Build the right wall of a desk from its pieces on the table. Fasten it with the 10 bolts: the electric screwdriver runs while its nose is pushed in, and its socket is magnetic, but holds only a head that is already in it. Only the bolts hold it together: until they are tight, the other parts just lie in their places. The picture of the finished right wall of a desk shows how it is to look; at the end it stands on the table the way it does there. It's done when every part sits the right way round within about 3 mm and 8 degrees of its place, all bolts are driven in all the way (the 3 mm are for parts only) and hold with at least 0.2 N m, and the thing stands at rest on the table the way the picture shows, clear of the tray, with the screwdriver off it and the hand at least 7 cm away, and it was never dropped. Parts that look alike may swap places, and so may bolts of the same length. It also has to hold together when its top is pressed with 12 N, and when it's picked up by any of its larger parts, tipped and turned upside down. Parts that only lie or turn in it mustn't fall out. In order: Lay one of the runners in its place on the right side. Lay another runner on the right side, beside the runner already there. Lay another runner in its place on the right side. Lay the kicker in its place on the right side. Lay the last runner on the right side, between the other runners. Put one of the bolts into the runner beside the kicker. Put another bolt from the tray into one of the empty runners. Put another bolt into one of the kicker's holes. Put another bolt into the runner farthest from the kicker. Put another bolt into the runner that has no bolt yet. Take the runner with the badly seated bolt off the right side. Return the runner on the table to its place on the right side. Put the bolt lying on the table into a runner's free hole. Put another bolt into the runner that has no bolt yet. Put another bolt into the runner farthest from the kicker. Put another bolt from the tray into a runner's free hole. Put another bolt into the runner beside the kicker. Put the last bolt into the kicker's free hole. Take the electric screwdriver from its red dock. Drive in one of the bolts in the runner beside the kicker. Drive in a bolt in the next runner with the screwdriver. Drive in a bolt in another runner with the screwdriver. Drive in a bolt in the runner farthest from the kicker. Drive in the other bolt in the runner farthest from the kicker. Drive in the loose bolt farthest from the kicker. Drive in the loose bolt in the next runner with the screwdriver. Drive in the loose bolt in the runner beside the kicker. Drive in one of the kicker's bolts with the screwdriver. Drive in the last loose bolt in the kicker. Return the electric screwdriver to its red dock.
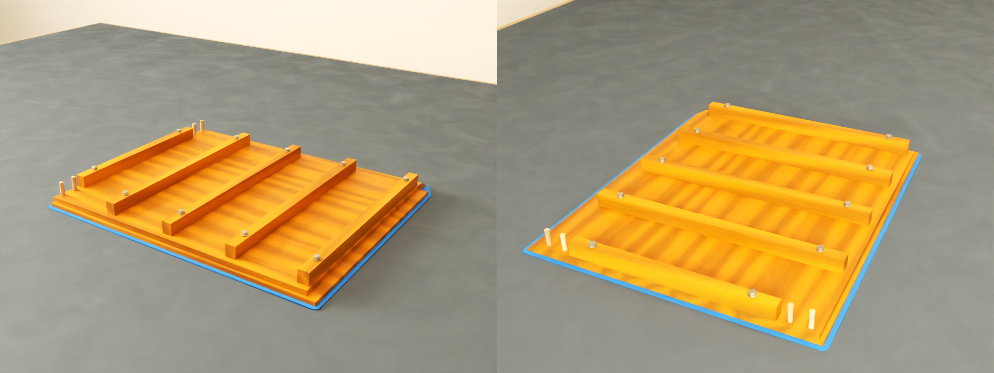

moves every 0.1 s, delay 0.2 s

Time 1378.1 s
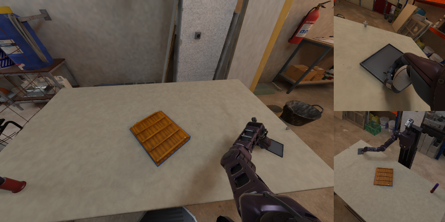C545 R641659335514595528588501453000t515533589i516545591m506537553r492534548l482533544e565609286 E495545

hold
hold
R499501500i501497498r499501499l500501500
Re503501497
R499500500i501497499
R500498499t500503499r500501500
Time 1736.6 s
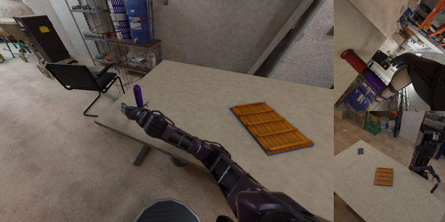C545 R464591344491518598403521487081t512490603i518589604m504589605r490590602l477588586e545609293 E493545

E370487
E363486
E372487
E395489
E429493
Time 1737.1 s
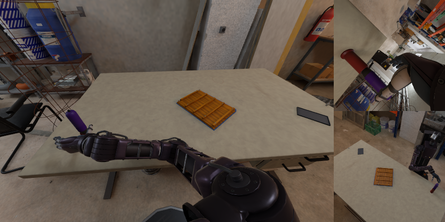C541 R400592294432518571432521429081t512490603i518589604m504589605r490590602l477588586e495611306 E454541

hold
hold
hold
hold
hold
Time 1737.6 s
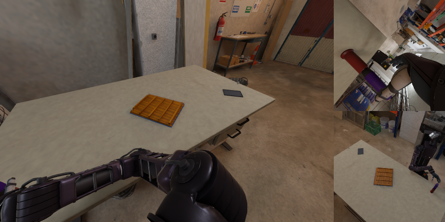C540 R387593267417518552452521415081t512490603i518589604m504589605r490590602l477588586e477611302 E440540

hold
hold
hold
hold
hold
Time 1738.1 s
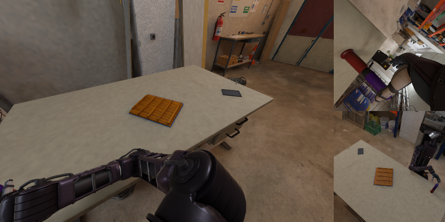C540 R387593267416518552452521415081t512490603i518589604m504589605r490590602l477588586e476611302 E440540

hold
hold
hold
hold
hold
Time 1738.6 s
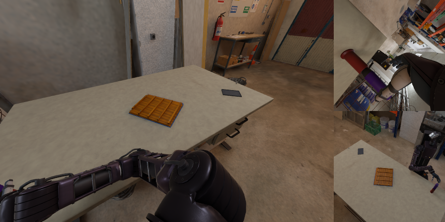C540 R387593267416518552452521415081t512490603i518589604m504589605r490590602l477588586e476611302 E440540

done
